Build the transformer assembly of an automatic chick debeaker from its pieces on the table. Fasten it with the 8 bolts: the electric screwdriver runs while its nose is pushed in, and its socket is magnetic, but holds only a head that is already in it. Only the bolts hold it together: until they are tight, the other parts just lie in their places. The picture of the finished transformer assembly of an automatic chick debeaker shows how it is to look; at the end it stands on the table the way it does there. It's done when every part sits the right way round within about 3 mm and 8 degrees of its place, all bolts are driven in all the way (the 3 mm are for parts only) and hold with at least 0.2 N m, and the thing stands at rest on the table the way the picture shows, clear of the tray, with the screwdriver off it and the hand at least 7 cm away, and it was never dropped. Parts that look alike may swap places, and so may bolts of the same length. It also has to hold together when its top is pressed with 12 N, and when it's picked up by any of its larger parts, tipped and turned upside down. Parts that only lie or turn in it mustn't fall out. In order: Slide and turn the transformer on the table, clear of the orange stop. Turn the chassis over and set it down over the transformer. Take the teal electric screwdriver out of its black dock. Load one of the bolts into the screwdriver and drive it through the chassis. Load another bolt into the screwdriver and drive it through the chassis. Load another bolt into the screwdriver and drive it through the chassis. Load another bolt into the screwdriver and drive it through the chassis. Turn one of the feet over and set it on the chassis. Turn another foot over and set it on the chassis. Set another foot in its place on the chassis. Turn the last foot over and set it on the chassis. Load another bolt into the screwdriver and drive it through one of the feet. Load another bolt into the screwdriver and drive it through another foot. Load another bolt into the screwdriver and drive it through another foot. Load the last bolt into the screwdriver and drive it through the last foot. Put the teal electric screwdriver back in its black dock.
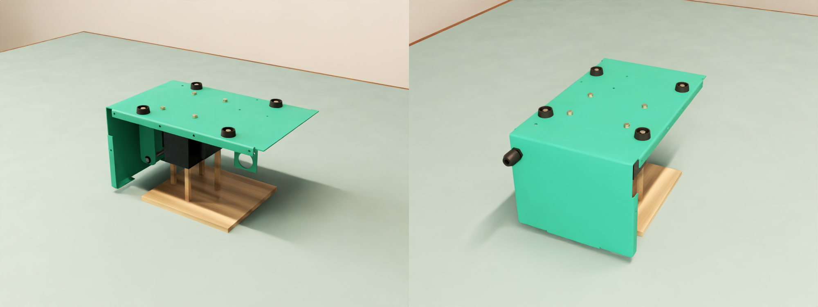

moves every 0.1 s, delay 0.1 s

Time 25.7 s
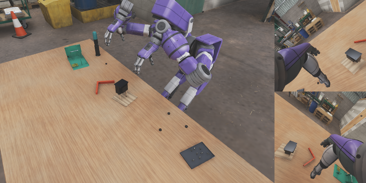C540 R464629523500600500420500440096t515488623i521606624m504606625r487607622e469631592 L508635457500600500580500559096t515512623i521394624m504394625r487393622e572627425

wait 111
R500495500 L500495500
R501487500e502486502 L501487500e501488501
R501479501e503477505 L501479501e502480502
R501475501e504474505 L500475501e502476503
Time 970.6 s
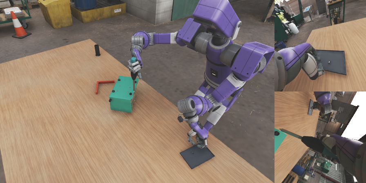C540 R485638447431534437569506428000t565596578i521532578m505529572r489524553e522641560 L573706379485596477413499550003t518466606i518440608m506457574r490460566e612693445

L500500500500500500500
hold
hold
hold
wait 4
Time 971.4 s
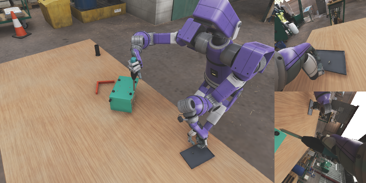C540 R485638447431534436569506428000t565596578i521532578m505529572r489524553e522641560 L573706379486596477413499550003t518466606i518440608m506457574r490460566e612693445

hold
hold
hold
hold
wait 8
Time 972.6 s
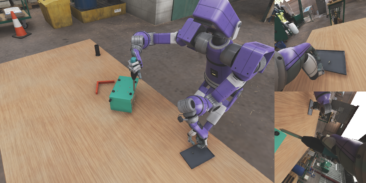C540 R485638447431534436569506428000t565596578i521532578m505529572r489524553e522641560 L573706379486596477413499550003t518466606i518440608m506457574r490460566e612693445

hold
hold
hold
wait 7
R499500499501500500500
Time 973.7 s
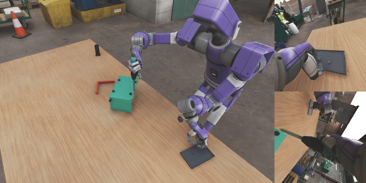C540 R485638447431534436569506428000t565596578i521532578m505529572r489524553e522641560 L573706379486596477413499550003t518466606i518440608m506457574r490460566e612693445

R495501498
R493501496502500499500
R493500496
R492499497
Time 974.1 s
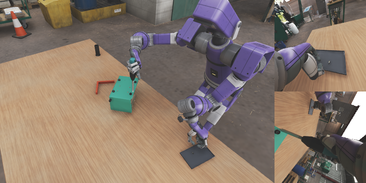C540 R483638446431535437569506428000t565596578i521532578m505529572r489524553e521642558 L573706379486596477413499550003t518466606i518440608m506457574r490460566e612693445

R492500497
R494501497501500499500
R497502498
R500503500501500500500
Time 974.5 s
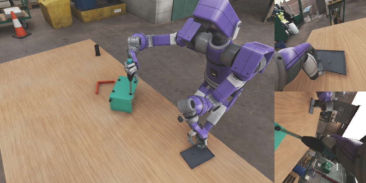C540 R480639445431536437569507428000t565596578i521532578m505529572r489524553e520643555 L573706379486596477413499550003t518466606i518440608m506457574r490460566e612693445

R501503501
R501502501
hold
hold
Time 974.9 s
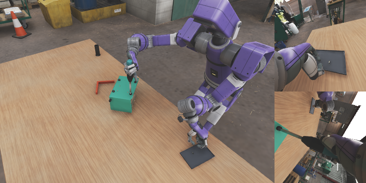C540 R480640445431536437569507428000t565596578i521532578m505529572r489524553e520644555 L573706379486596477413499550003t518466606i518440608m506457574r490460566e612693445

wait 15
R500500500
R500501500
R500501499
R501501499
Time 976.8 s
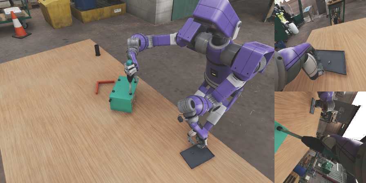C540 R480641444431536437569507428000t565596578i521532578m505529572r489524553e520644555 L573706379486596477413499550003t518466606i518440608m506457574r490460566e612693445

hold
R501501500
hold
R500500500
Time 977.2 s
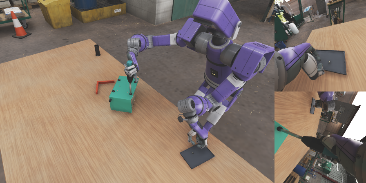C540 R480641444431536437569507428000t565596578i521532578m505529572r489524553e520644555 L573706379486596477413499550003t518466606i518440608m506457574r490460566e612693445

R500500501
R501500502
hold
R501500500
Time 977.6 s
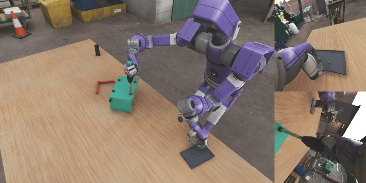C540 R480642444431536437569507428000t565596578i521532578m505529572r489524553e520644555 L573706379486596477413499550003t518466606i518440608m506457574r490460566e612693445

hold
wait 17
R500500501
R500501501
R499501500
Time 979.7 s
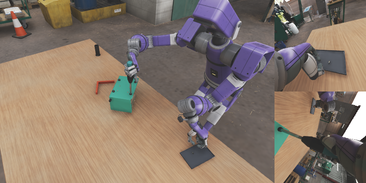C540 R480642444431536437569507428000t565596578i521532578m505529572r489524553e520644556 L573706379486596477413499550003t518466606i518440608m506457574r490460566e612693445

R499502500
R499502500
R499502501
hold
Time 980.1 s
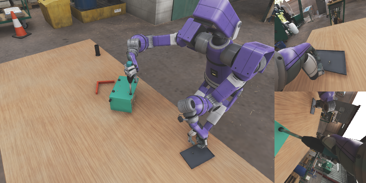C540 R480642445431536437569507428000t564596578i521532578m505529572r489524553e520644555 L574706379485596477413499550003t518466606i518440608m506457574r490460566e612693445

R499501501m501501493
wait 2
R501501498
R502500497
R502500497
